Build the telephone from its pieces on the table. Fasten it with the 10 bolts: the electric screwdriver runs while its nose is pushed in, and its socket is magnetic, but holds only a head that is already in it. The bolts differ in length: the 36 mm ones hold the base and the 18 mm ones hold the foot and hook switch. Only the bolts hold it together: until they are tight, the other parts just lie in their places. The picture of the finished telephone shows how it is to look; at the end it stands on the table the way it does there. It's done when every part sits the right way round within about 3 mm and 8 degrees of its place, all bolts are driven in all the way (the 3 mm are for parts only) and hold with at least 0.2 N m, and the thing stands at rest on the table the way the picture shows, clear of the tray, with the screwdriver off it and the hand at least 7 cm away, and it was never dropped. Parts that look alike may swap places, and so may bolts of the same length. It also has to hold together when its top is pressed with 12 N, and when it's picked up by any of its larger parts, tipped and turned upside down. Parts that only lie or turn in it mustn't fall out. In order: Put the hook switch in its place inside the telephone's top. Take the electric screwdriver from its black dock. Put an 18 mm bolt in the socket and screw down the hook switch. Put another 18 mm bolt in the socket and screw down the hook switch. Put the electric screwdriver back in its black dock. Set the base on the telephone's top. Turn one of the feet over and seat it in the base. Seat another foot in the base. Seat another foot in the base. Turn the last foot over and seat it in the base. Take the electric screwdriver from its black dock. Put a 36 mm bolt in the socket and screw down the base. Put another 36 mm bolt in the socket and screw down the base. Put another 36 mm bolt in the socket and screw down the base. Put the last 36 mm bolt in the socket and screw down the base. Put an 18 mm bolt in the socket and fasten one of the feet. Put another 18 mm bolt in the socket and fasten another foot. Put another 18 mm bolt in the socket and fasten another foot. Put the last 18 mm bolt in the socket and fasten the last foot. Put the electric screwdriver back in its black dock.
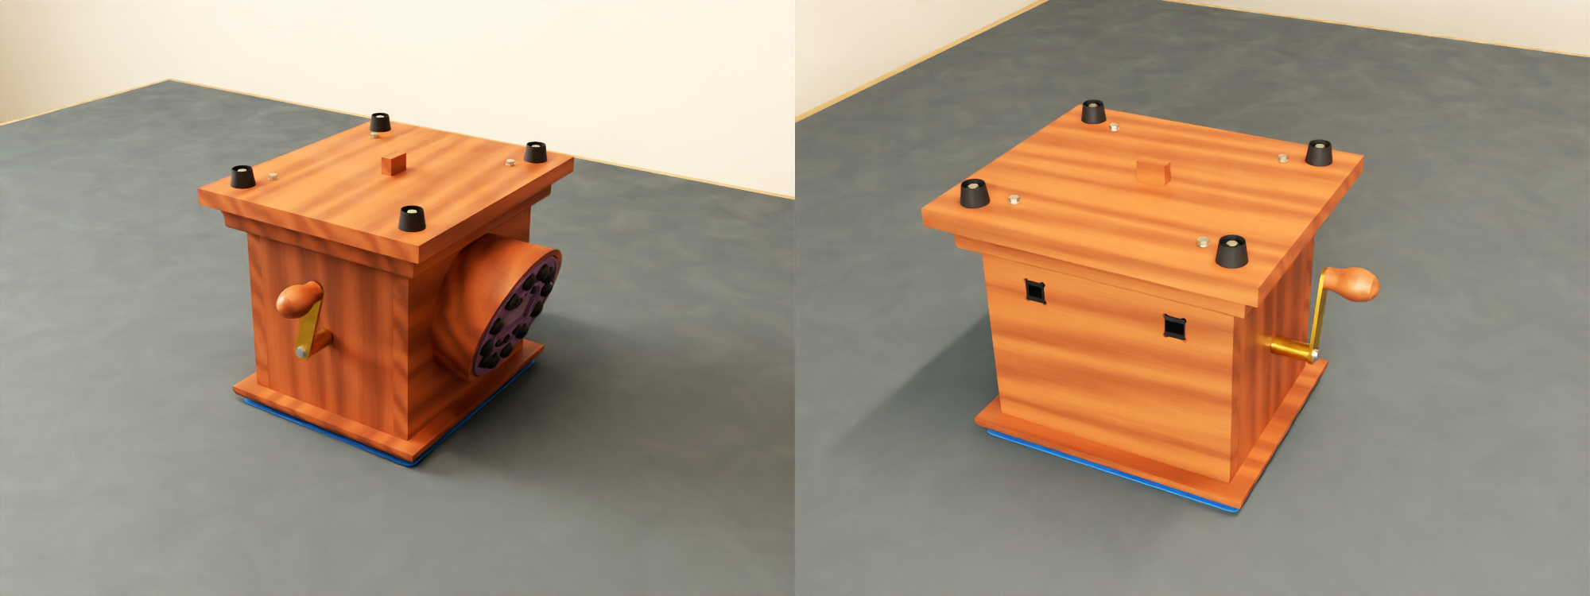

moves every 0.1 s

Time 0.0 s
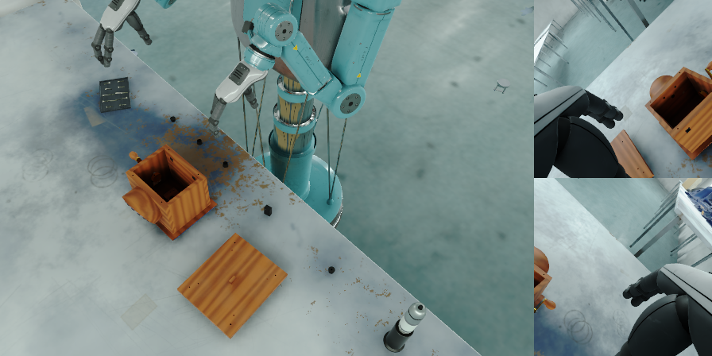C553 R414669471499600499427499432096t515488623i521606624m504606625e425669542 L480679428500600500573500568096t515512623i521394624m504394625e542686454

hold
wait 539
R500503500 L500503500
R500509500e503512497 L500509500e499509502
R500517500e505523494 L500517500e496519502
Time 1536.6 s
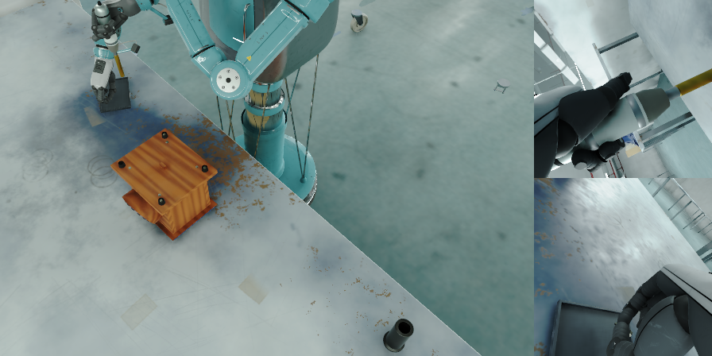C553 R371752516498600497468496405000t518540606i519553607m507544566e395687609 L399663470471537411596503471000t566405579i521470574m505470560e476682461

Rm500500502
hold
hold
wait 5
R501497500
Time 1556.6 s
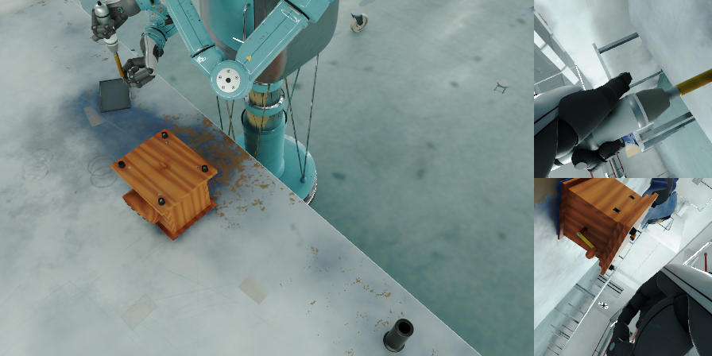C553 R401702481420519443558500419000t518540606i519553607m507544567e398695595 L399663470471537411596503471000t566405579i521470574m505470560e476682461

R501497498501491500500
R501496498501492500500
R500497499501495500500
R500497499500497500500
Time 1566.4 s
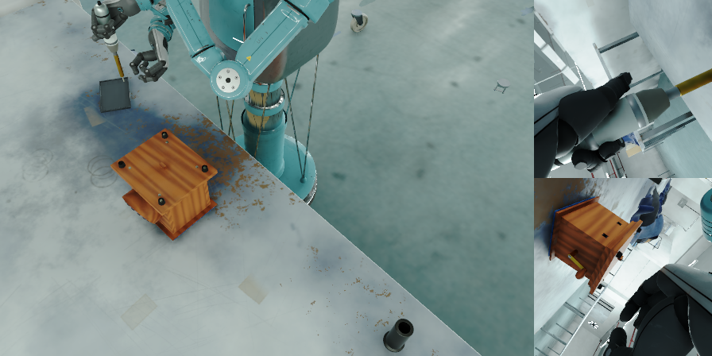C553 R409702487427520435567501426003t518534607i518560608m506543574e397693601 L398663470471536411596504471000t566405579i521470574m505470560e476682461

hold
hold
hold
hold
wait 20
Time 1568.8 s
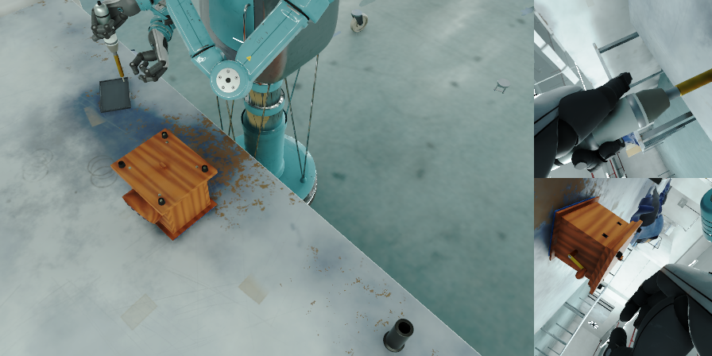C553 R409702487427520435567501426003t518534607i518560608m506543574e397693601 L398663470471536411596504471000t566405579i521470574m505470560e476682461

hold
hold
hold
hold
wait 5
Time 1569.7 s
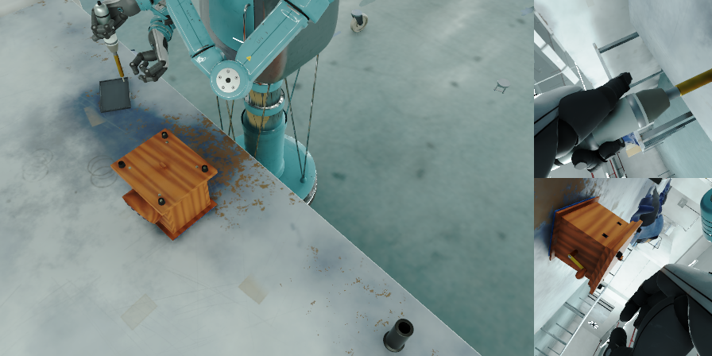C553 R409702487427520435567501426003t518534607i518560608m506543574e397693601 L398663470471536411596504471000t566405579i521470574m505470560e476682461

hold
hold
hold
hold
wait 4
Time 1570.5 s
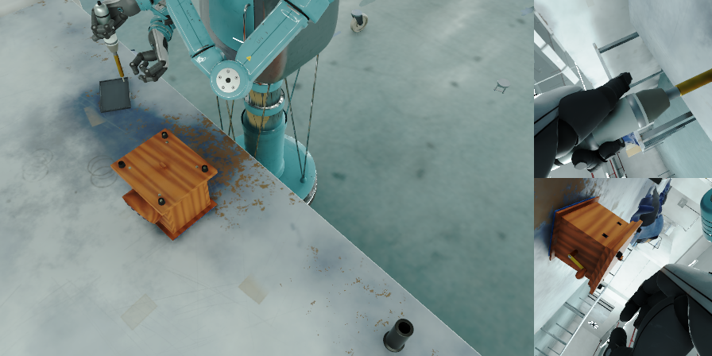C553 R409702487427520435567501426003t518534607i518560608m506543574e397693601 L398663470471536411596504471000t566405579i521470574m505470560e476682461

hold
hold
hold
hold
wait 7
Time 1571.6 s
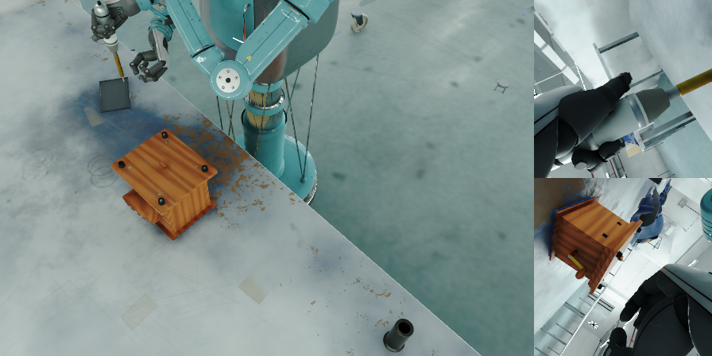C553 R409702487427520435567501426003t518534607i518560608m506543574e397693601 L398663470471536411596504471000t566405579i521470574m505470560e476682461

hold
hold
hold
hold
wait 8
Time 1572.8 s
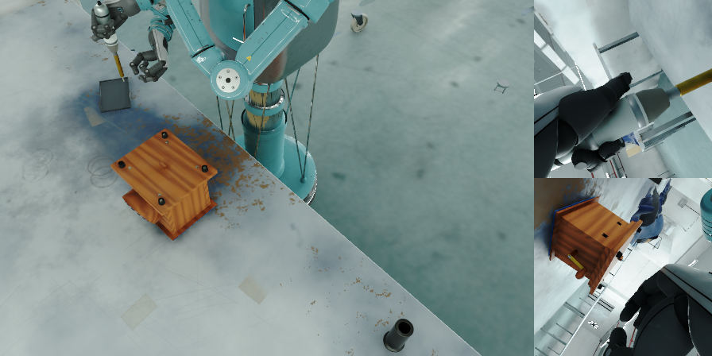C553 R409702487427520435567501426003t518534607i518560608m506543574e397693601 L398663470471536411596504471000t566405579i521470574m505470560e476682461

hold
hold
hold
hold
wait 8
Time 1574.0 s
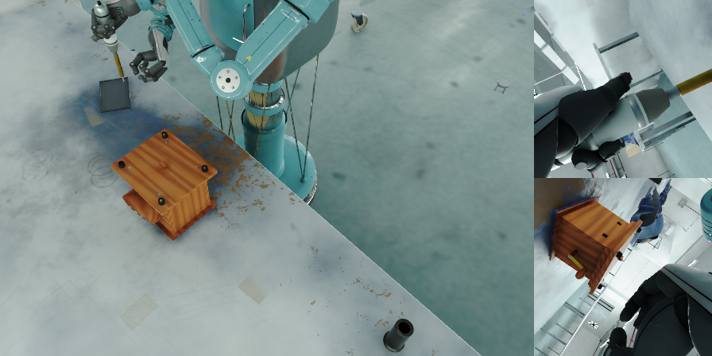C553 R409702487427520435567501426003t518534607i518560608m506543574e397693601 L398663470471536411596504471000t566405579i521470574m505470560e476682461

hold
hold
hold
hold
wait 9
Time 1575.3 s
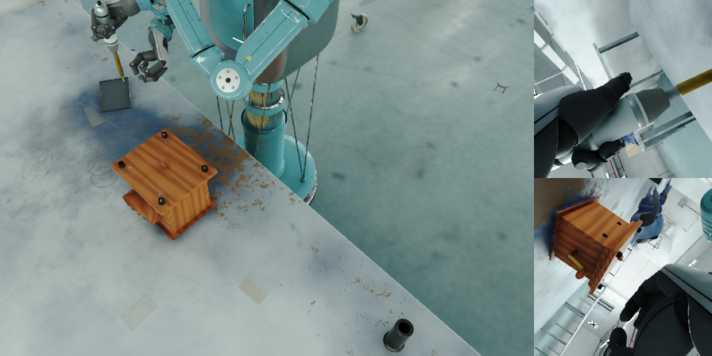C553 R409702487427520435567501426003t518534607i518560608m506543574e397693601 L398663470471536411596504471000t566405579i521470574m505470560e476682461

hold
hold
hold
hold
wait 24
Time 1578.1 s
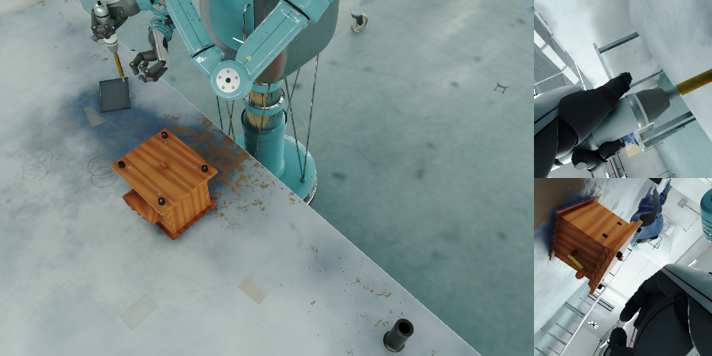C553 R409702487427520435567501426003t518534607i518560608m506543574e397693601 L398663470471536411596504471000t566405579i521470574m505470560e476682461

hold
hold
hold
hold
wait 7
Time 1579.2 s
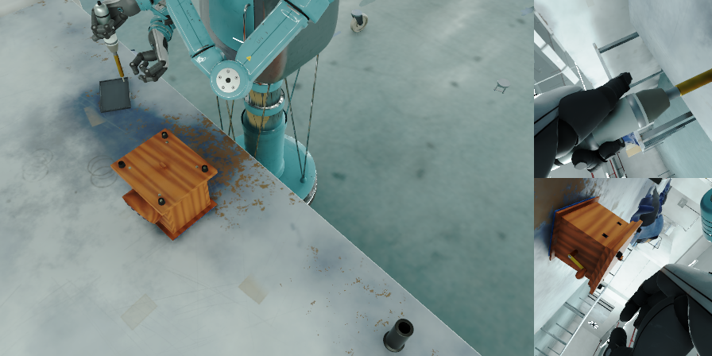C553 R409702487427520435567501426003t518534607i518560608m506543574e397693601 L398663470471536411596504471000t566405579i521470574m505470560e476682461

hold
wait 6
R499500500
R496500501501502498500 L500500497
R491500502502504496500 L501500494
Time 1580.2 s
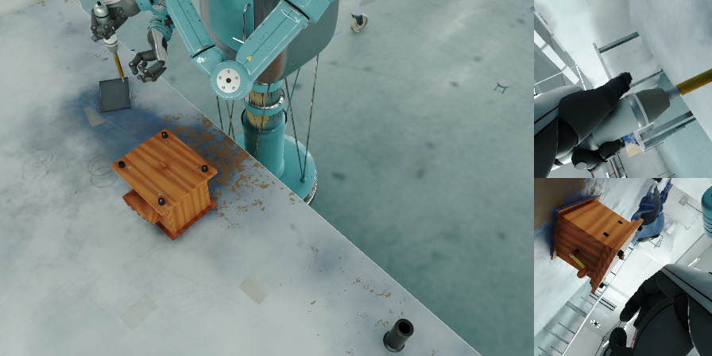C553 R407702487426522436566500424003t518534607i518560608m506543574e397692601 L398663469471536411596504471000t566405579i521470574m505470560e477682461

R483500502503508493500 L501500490
R476501503504511491500 L502501486
R473501504505512489500 L502502480
R471501505506513488500 L502502477
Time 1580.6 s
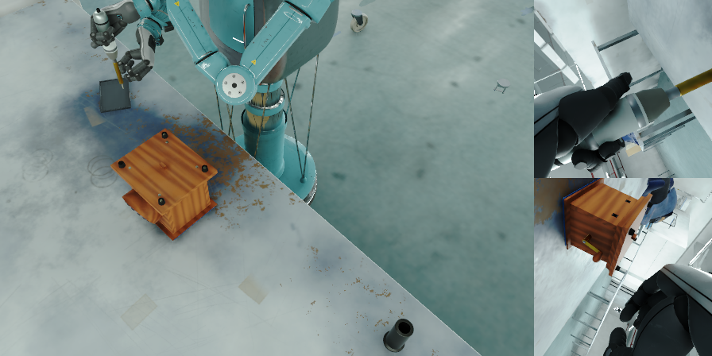C553 R397703489422536449553497415003t518534607i518560608m506543574e395691600 L399664462471536411596504471000t566405579i521470574m505470560e480683458

R472502505506513487500 L503503474
R473501506505513487500 L503503473
R474501507504513487500 L503503472
R475500508503514487500 L503502472
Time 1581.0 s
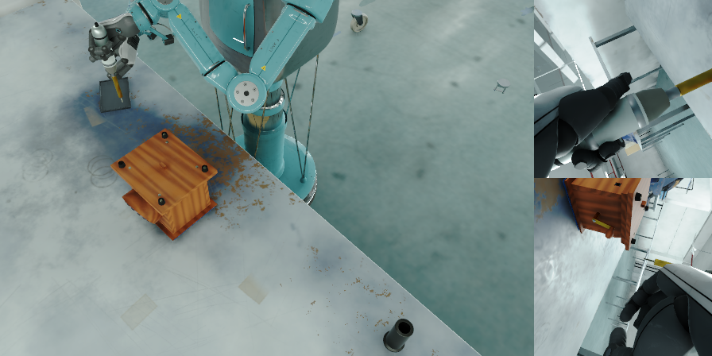C553 R386704492422554468536495407003t518534607i518560608m506543574e391689597 L401665451471536411596504471000t566405579i521470574m505470560e486683452

R476500508502514487500 L503503472501500500500
R478499508502513487500e492493496 L503503472
R479499508501513486500 L503502472
R480499509500513486500 L503502472
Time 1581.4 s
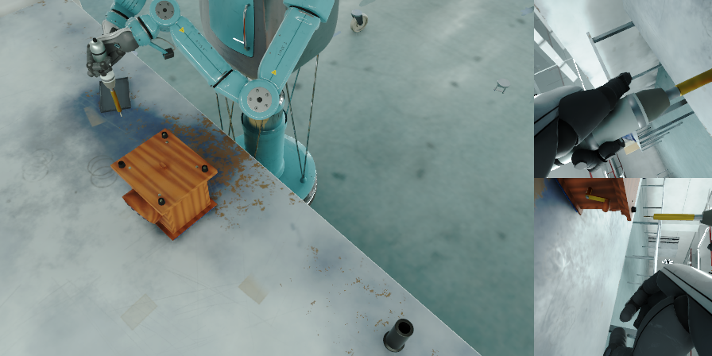C553 R376704496430570483516492402003t518534607i518560608m506543574e389686596 L402666439471537411596504471000t566405579i521470574m505470560e492683446

R480499509500513486500 L503503471
R481498509499513486500 L503503471
R483497508498513486500 L503503471
R484497509498512487500 L502503472
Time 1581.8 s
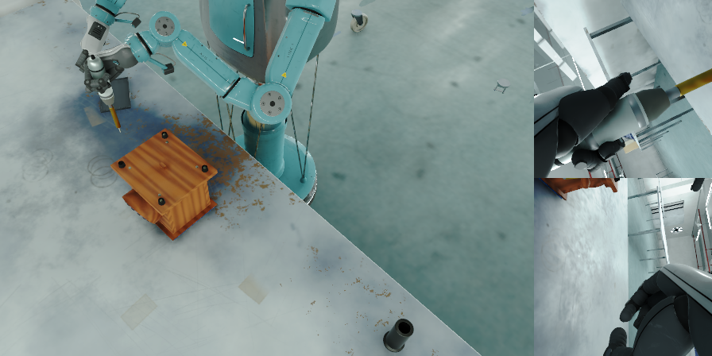C553 R369704500444582494495490401003t518534607i518560608m506543574e387685596 L403668427472537411596504471000t566405579i521470574m505470560e499682441

R485496509497512487500 L502503472501500500500
R485496510496513487500 L503503472
R486496509495513487500 L503504474
R486496509495512487500 L503504477
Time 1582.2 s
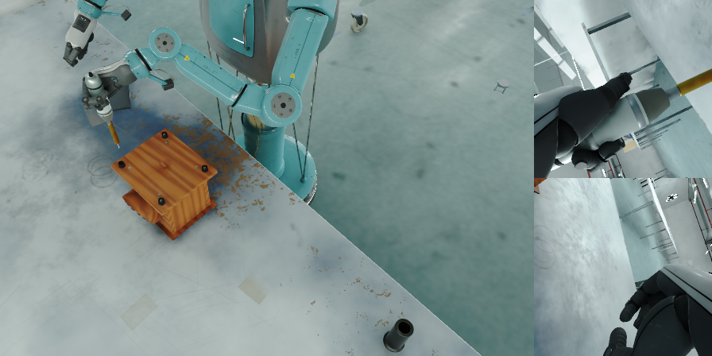C553 R364703503460592498475487404003t518534607i518560608m506543574e387684597 L405670415472537412596504471000t566405579i521470574m505470560e504681438

R487495510495512487500 L502506482
R487494510494513487500 L502507486
R487494510493513488500 L501507491
R488494510492512489500 L501507494
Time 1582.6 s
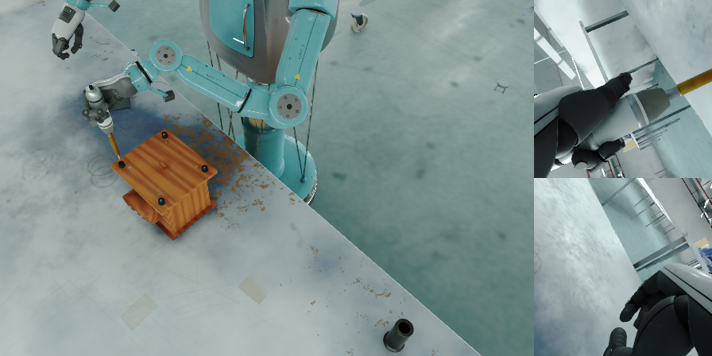C553 R359701507477597495456485412003t518534607i518560608m506543574e387683599 L405673410471537412596504471000t566405579i521470574m505470560e507681437

R489494510492511489500 L500506498
R490494508492511490500 L500504500
R492495506494509493500 L500503501
R495496504496506495500
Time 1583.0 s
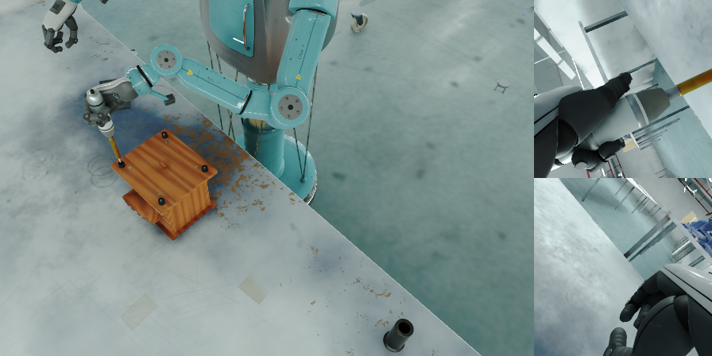C553 R355699510489599487442483420003t518534607i518560608m506543574e387683601 L405675410471537412596504471000t566405579i521470574m505470560e508681437

hold
R499500501
hold
hold
hold
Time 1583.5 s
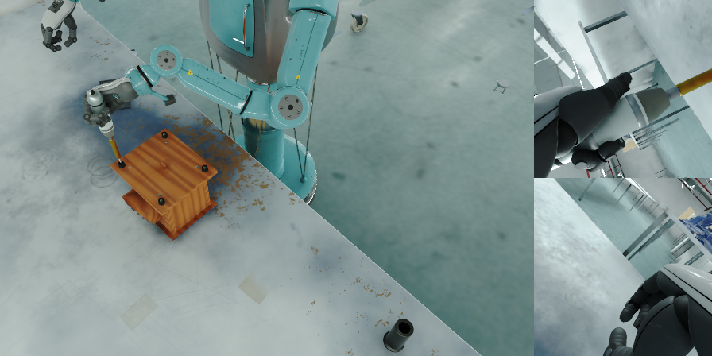C553 R355698510490599487441483421003t518534607i518560608m506543574e388683602 L405675410471537412596504471000t566405579i521470574m505470560e508682437

hold
hold
hold
hold
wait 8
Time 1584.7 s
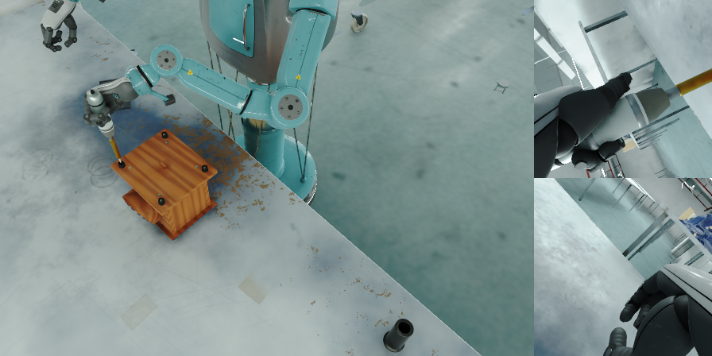C553 R355698510490599487441483421003t518534607i518560608m506543574e388683602 L405675410471537412596504471000t566405579i521470574m505470560e508682437

hold
hold
hold
hold
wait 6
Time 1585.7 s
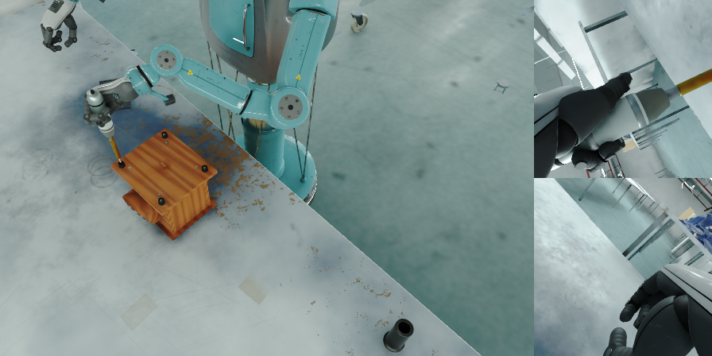C553 R355698510490599487441483421003t518534607i518560608m506543574e388683602 L405675410471537412596504471000t566405579i521470574m505470560e508682437

hold
hold
hold
hold
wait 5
